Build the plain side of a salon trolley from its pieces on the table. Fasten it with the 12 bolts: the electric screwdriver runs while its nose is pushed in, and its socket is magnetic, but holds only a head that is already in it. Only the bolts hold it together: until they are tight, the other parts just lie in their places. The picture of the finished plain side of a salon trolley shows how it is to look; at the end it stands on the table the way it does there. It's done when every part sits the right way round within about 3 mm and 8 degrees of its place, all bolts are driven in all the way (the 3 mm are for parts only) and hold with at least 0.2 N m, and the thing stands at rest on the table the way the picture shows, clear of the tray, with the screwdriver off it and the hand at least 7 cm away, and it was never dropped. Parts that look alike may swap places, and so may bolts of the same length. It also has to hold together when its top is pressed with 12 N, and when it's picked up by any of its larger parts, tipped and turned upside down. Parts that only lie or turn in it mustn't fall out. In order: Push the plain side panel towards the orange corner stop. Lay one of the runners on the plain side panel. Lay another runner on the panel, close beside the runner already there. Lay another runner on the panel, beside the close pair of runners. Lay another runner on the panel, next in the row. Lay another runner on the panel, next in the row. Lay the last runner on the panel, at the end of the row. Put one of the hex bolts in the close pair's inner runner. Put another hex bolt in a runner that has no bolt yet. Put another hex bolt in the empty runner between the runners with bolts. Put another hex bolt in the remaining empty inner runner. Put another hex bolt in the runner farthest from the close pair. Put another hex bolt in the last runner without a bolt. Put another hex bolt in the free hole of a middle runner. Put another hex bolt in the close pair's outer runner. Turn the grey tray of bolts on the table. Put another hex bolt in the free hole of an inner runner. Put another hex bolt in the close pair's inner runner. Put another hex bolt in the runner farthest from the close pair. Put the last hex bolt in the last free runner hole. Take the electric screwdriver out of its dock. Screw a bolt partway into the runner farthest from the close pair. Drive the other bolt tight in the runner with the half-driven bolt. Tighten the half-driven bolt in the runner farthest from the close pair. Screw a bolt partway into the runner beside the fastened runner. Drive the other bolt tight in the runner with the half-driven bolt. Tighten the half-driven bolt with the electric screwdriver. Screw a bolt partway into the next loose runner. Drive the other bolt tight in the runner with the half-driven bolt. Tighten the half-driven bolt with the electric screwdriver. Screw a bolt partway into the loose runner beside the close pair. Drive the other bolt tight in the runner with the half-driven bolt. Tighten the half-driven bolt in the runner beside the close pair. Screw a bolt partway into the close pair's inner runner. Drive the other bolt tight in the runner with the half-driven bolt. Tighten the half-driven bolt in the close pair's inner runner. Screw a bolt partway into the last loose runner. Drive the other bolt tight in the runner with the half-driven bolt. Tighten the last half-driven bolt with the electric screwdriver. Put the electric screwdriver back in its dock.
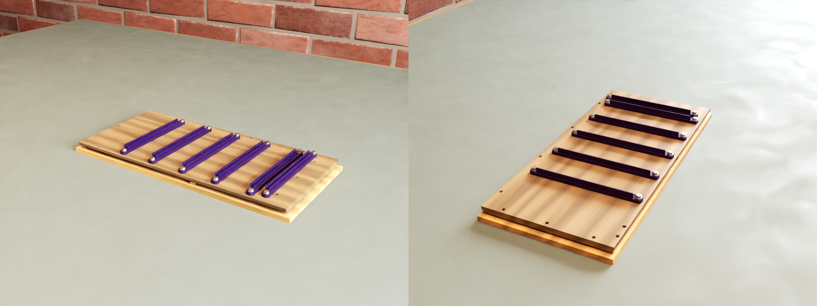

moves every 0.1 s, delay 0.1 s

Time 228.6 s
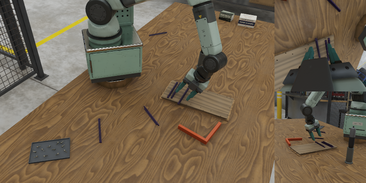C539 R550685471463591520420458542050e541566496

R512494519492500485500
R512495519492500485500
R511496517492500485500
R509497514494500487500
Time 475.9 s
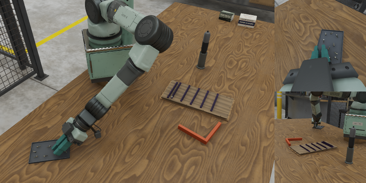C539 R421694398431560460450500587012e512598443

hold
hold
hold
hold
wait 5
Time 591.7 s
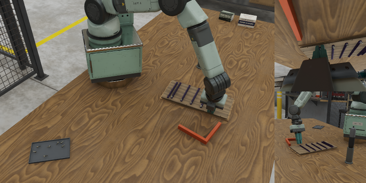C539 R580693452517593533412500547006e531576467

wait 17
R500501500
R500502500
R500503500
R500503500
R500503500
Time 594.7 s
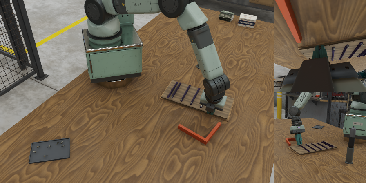C539 R579695452517593533412500547006e531577467

hold
hold
hold
hold
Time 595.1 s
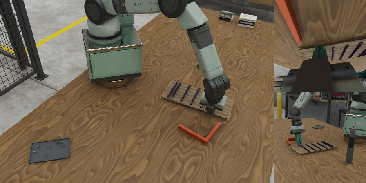C539 R579695452517593533412500547006e531577467

Re494500492
hold
hold
hold
R501500500
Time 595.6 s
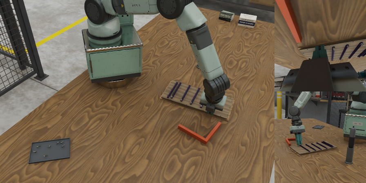C539 R579695452517593533412500547006e530577465

hold
hold
R500500500500500500514
R500500500500500500506
hold
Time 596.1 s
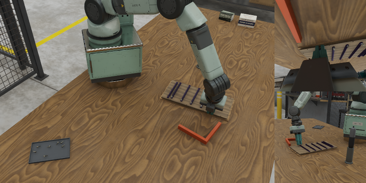C539 R579695452517593533412499547006e530577465

hold
hold
hold
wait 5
Re497500496
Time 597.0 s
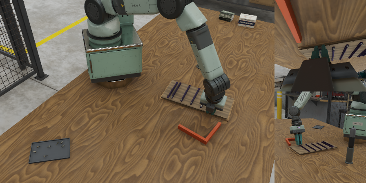C539 R579695452517593533412499547012e530577465

hold
hold
hold
hold
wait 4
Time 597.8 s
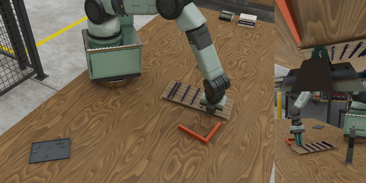C539 R579695452517593533412499547012e529577464

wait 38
R500498500
R500493500
R497489499499501501500
R487488497498504504500
R476489494497506508500
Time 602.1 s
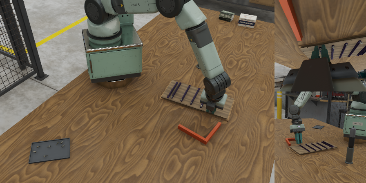C539 R578692451516593532412499548012e528573465

R465491490495509511500
R458493488493511512500
R453494487493511512500
R449495486493511512500
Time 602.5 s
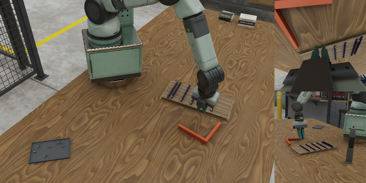C539 R565688448507597524419491558012e528566469

R448496486492511512500
R448496486492511512500
R448497486492511511500
R447497486492510510500
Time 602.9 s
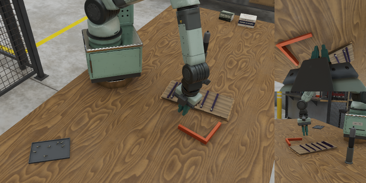C539 R540686441491599512434485574012e527559474

R447498486492509509500
R449498486492509508500
R448498486492509508500
R449498486492508508500
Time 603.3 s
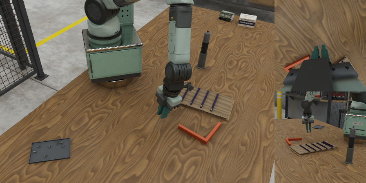C539 R520685436482598504446487583012e526557475

R448499486492508507500
R449499486493507506500
R448499485493507506500
R450500486493506506500
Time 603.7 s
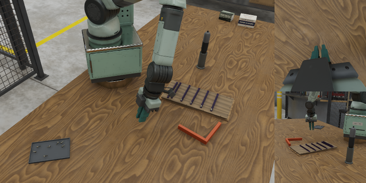C539 R498685430472596496457491590012e524558472

R450500487494506505500
R449500487494505504500
R448500486495504503500
R451500487496503503500
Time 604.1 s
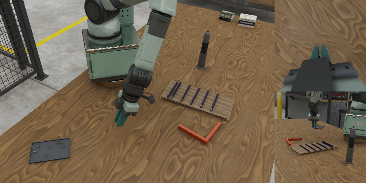C539 R476685424464593490466497594012e519559464

R450500486
R451500486
R450500486
R451501486
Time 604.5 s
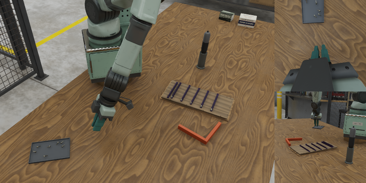C539 R454685419462591488469500595012e505559453

R450502487
R450502487
R451502487
R453503487
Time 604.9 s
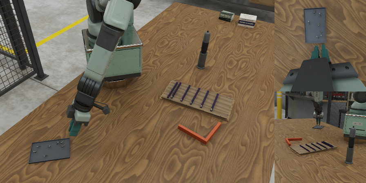C539 R433686413461591488469500595012e486560443

R456504488
R465505490
R477505494
R486505497
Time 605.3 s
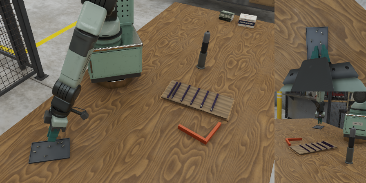C539 R415687408462591488469500595012e470562438

R495503498
hold
hold
hold
